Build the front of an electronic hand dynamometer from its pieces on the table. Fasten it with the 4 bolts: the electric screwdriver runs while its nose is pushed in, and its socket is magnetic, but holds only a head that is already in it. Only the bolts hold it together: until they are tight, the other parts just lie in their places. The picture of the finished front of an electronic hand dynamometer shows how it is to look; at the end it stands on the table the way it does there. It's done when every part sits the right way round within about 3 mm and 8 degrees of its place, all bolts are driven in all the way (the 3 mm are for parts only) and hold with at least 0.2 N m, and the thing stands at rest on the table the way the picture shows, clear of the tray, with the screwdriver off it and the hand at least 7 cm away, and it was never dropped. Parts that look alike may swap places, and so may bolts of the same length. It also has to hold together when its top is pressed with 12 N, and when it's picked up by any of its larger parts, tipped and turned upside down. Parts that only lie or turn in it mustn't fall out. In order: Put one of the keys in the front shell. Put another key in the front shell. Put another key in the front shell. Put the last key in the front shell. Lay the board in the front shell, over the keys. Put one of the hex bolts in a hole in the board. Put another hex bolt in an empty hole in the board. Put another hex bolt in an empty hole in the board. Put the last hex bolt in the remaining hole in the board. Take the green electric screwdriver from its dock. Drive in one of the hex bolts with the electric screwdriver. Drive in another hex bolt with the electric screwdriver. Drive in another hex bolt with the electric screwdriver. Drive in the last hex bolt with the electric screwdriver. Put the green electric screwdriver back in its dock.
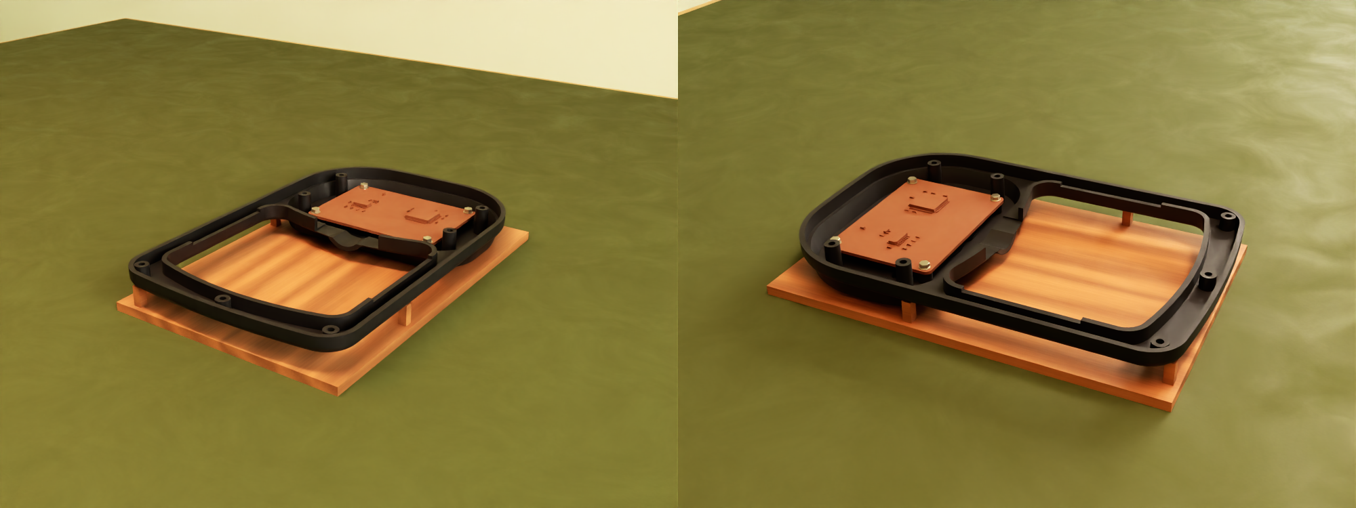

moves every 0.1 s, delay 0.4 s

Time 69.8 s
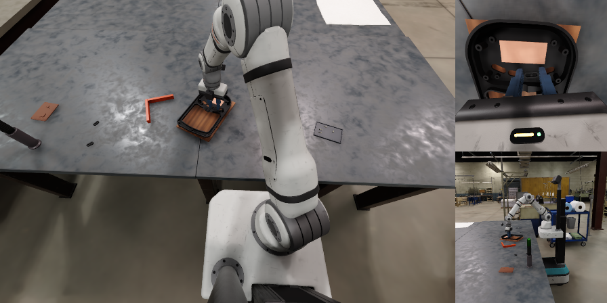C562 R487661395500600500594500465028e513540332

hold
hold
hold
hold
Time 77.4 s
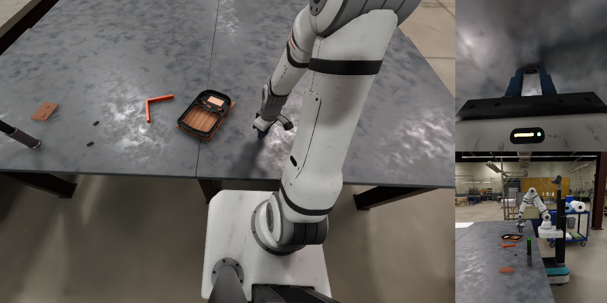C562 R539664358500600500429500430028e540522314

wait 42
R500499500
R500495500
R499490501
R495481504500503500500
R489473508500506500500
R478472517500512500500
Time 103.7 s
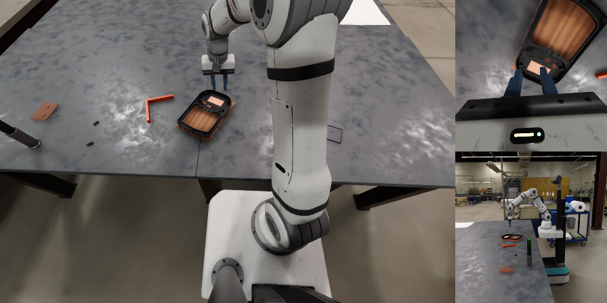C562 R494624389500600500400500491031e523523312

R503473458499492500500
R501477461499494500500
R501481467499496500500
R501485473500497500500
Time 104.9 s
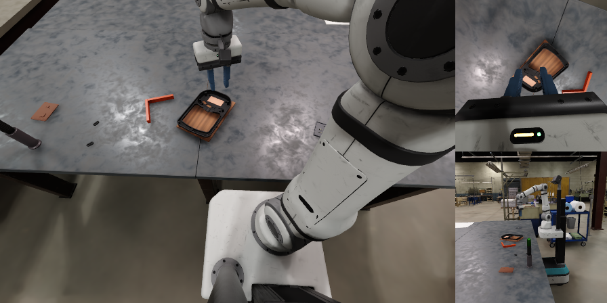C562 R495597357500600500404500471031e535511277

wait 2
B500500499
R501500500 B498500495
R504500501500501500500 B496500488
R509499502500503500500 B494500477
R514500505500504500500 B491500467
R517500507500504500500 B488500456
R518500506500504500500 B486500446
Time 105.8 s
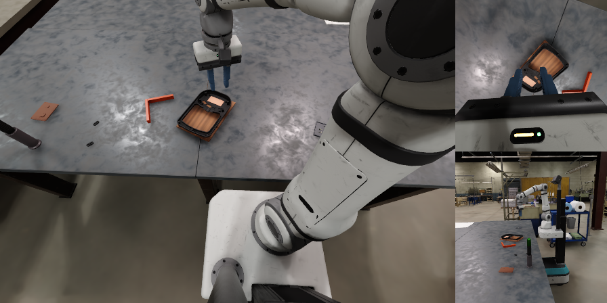C562 R496597357500600500404500471031e535511276

R519500506500505500500 B484500437
R519500505500505500500 B482501428
R518500504500505499500 B480501418
R518500504500504499500 B479501409
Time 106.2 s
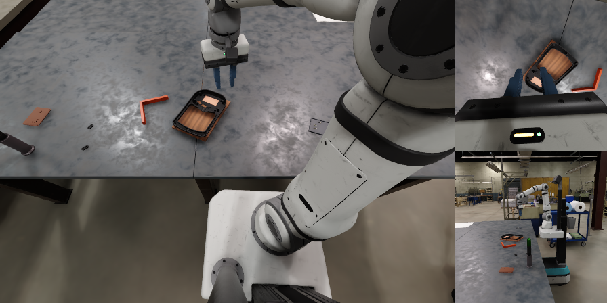C562 R502597360500600500403500476031e536511276

R519500506500504500500 B477502399
R518499504500504500500 B475502391
R516500502500504500500 B476500388
R515501504500504500500 B473502380
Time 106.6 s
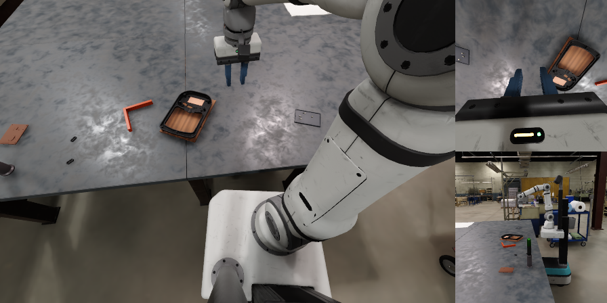C562 R509597362500600500401500483031e537511276

R512500502500504499500 B471503373
R510499500 B472500372
R513501503500502500500 B472501365
R511501502500503500500 B469504359
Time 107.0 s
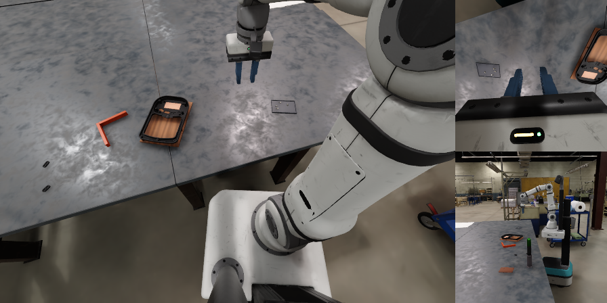C562 R516597363499600499401499489031e537511275

R504498498 B470501364
R505500501 B474498366
B471504365
R491498495 B472502369
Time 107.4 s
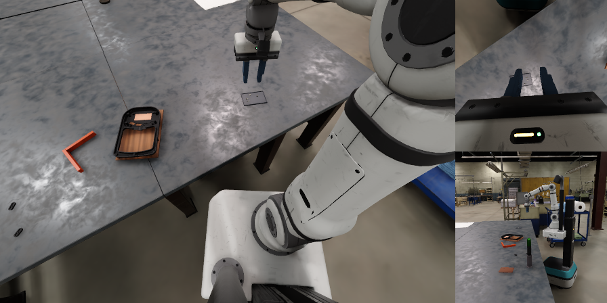C562 R521598364500600499400500493031e538511274

R495500500501498500500 B474498376
R498502504 B472503375
R487498495 B473502381
R491499498500498500500 B476498391
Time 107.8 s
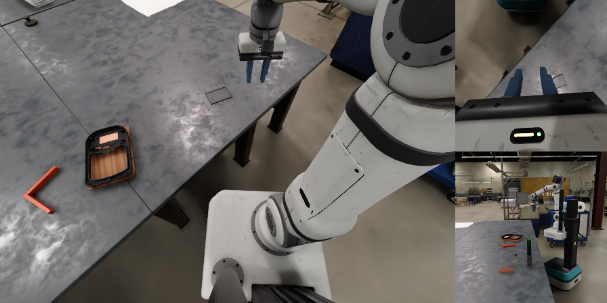C562 R523596365501600500400501494031e541510277

R496502502499497501500 B474502394
R484498494500497500500 B476501399
R487499497500497500500 B480497412
R491502501499497500500 B482499415
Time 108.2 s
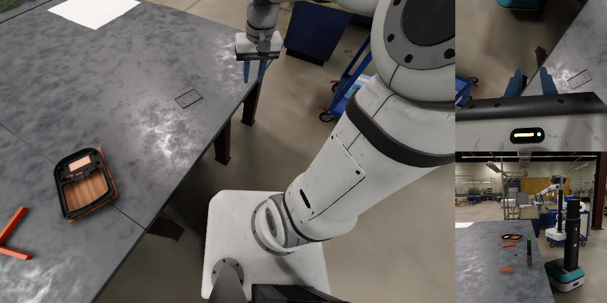C562 R520597364500600501400500492031e538511275

R482500495500496500500 B484500424
R483499495500496500500 B488498435
R487501499500496500500 B489499444
R479500494500496500500 B491499454
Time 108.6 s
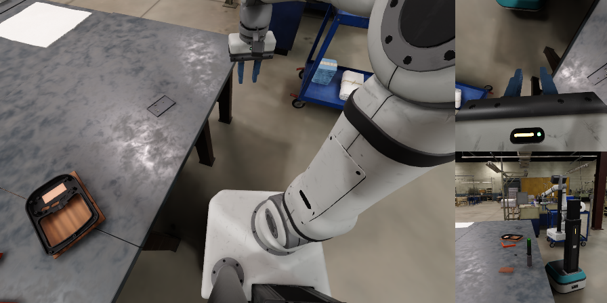C562 R515598363500600499401500487031e536511275

R480500495500495500500 B495498465
R484501496500495500500
R481499493500495500500 B496498483
R483499494500496500500 B492498489
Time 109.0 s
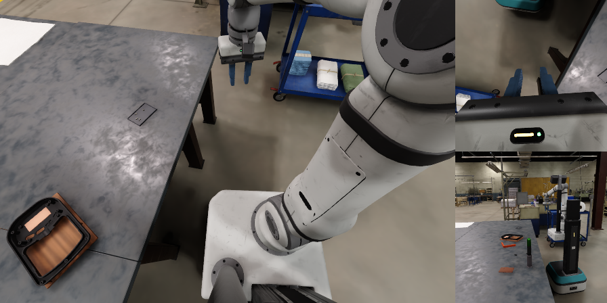C562 R508597362501600500402501482031e537511277

R488500495500497501500 B487498491
R492500496500498501500 B481498491
R496499498 B475498491
R498499498 B469499491
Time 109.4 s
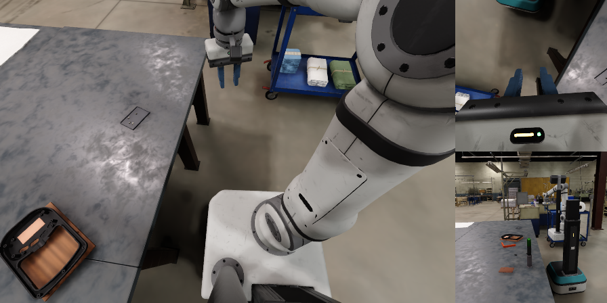C562 R501597359501600500403500475031e535511276

B464499491
R499500499 B459499491
B454500491
B450500491
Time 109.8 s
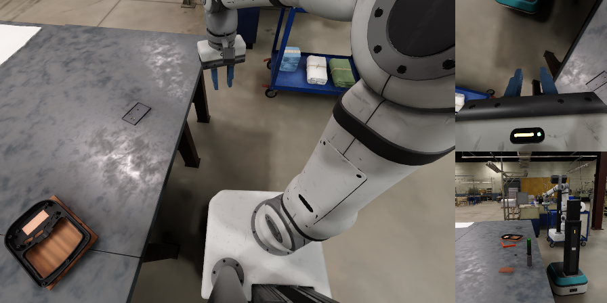C562 R498597358500600500404500472031e535511275

R500499499 B447500491
R499499500 B444501491
B441501491
B439501491
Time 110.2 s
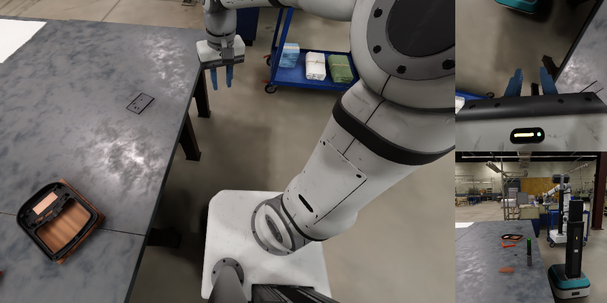C562 R497597358500600500404500473031e535511274

R499500499 B438502491
B438502491
R499500500 B438503492
R499500500500499500500 B438503493
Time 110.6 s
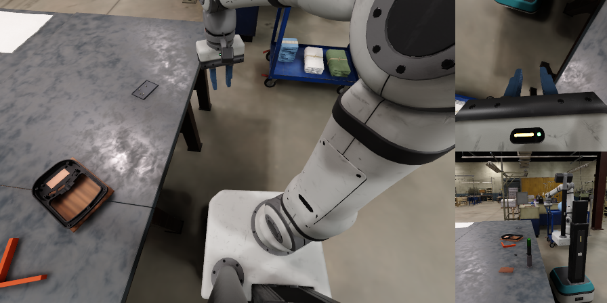C562 R497597358500600500404500473031e535511274

R498500500 B439503494
R497499499 B441503495
R498500499 B444503497
R497500499500499500500 B447503499
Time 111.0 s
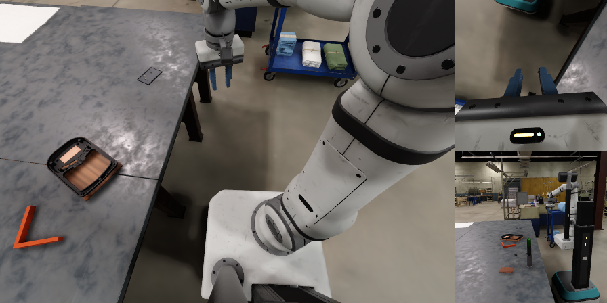C562 R497597358500600500404500472031e534511274

R496500499 B450503501
R496500500500499500500 B454502503
R497500499 B458502505
R497500499500499500500 B463502505
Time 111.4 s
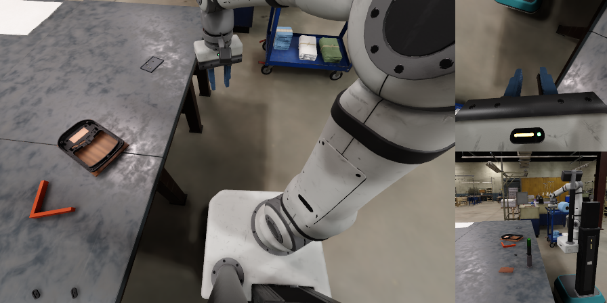C562 R496597358500600500404500472031e534511275

B469502505
B474502505
B480502505
B486502505
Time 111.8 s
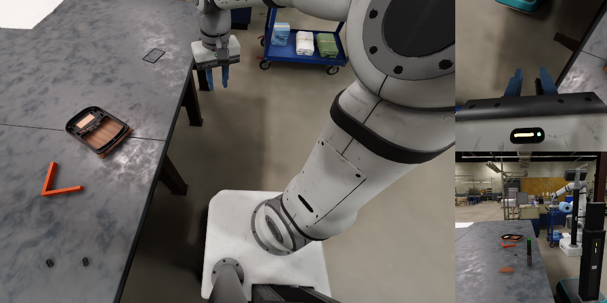C562 R494597357500600500404500470031e534511276

B492502505
B497502507
R499500500 B502502511
R495501498500499500500 B505502517
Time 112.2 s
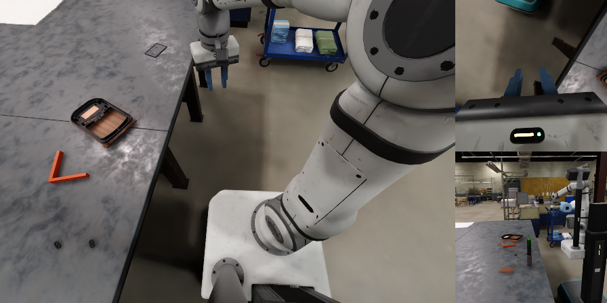C562 R494597357500600500405500470031e534511277

R492501497500497500500 B507502524
R490500495500497500500 B509502533
R488499494500497500500 B511503541
R486500494500496500500 B513503549
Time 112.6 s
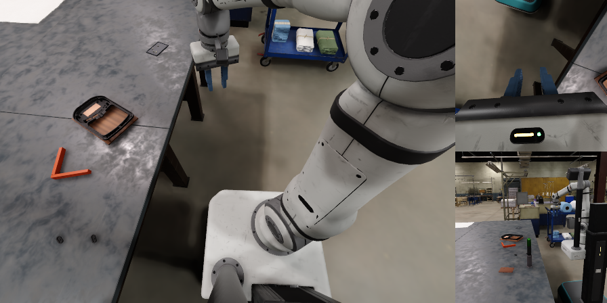C562 R493597357500600500405500470031e534511278

R486500493500496500500 B516503557
R486500493500496500500 B518504564
R487500493500496500500 B520504572
R488500493500497500500 B522505578
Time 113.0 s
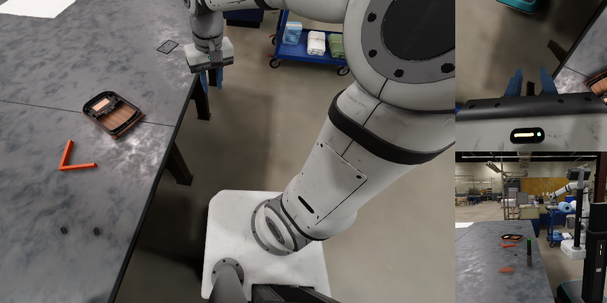C562 R489597355500600500406500465031e533511278

R489501494500497500500 B523506583
R489501495500497500500 B525506587
R492500495 B525507591
R492499495500498500500 B527509594
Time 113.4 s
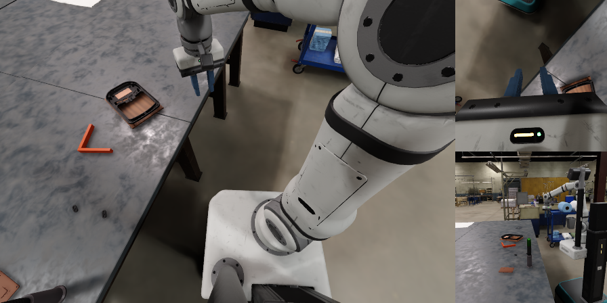C562 R483597351500600500409500460031e532511277

R492501498499498500500 B526508596
R496499495500498501500 B527509601
R494499496 B534515596
R491506506 B531509588
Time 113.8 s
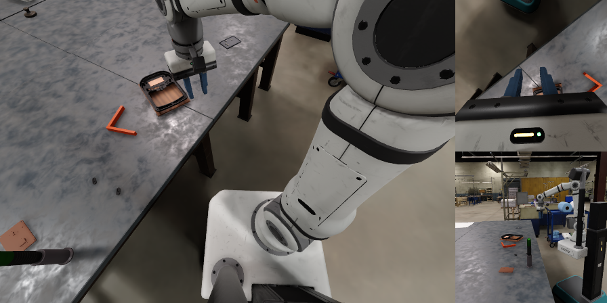C562 R479597349501600500410501457031e532511277

R511498501500502500500 B528506585
R513495499 B530512581
R498505510499502499500 B529511581
R506500503 B525506579
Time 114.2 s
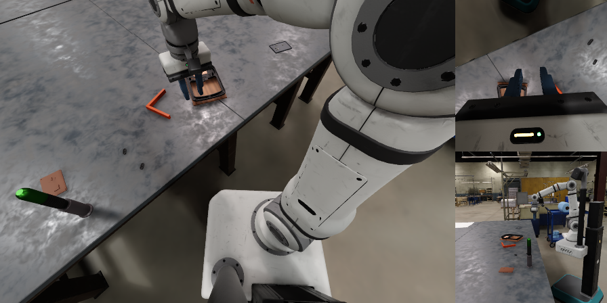C562 R477598348501600499411501455031e533511276

R508494496501501501500 B527512577
R495504506 B525512578
R500501501 B522508576
R506496497501501501500 B523512571
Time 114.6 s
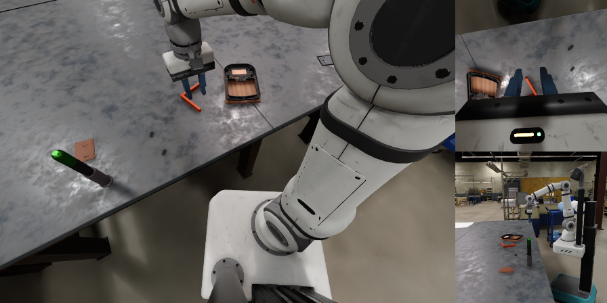C562 R479597350501600500410500457031e530511279

R498503507 B522513566
R506502506499502500500 B517509557
R513495500501503501500 B516512553
R505502508500503500500 B514514547
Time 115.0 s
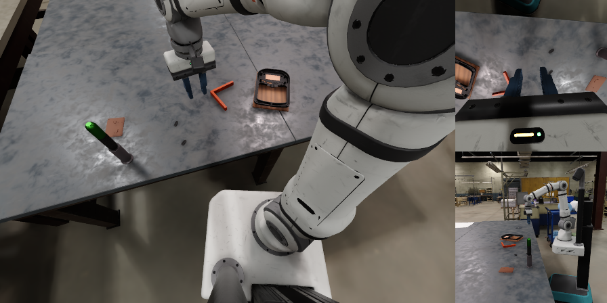C562 R479596351500600501409500458031e529511280

R507502508500503499500 B511512540
R513497503500503500500 B509513534
R508500506500503500500 B507514526
R509502507500503500500 B503514520
